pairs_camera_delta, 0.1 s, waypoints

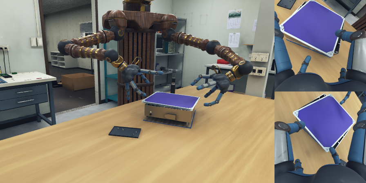R 50 -21 1156, 71 66 27, -19 54 -82, 126, tips 0 -78 179, 143 0 160, 0 68 179, -145 0 159. L 386 16 1142, -79 53 31, -41 -83 38, 128, tips 0 78 179, 146 0 157, 0 -69 179, -146 0 158. Base. Camera 1198, 1 -97 -25

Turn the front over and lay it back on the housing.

R: position x=-14 y=+4 z=-17 rotation rx=+14.1 ry=+8.4 rz=-5.9 grip=-24 thumb thumb_x=+0 thumb_y=+12 thumb_z=+0 index index_x=+3 index_y=+0 index_z=-2 middle middle_x=+0 middle_y=-16 middle_z=+0 ring ring_x=-1 ring_y=+0 ring_z=-1 | L: position x=+16 y=+3 z=+19 rotation rx=+7.1 ry=-10.8 rz=+7.6 grip=-24 thumb thumb_x=+0 thumb_y=-11 thumb_z=+0 index index_x=+0 index_y=+0 index_z=+0 middle middle_x=+0 middle_y=+15 middle_z=+0 ring ring_x=+0 ring_y=+0 ring_z=+0 | base forward=+0 left=+0 turn_left=+0.0
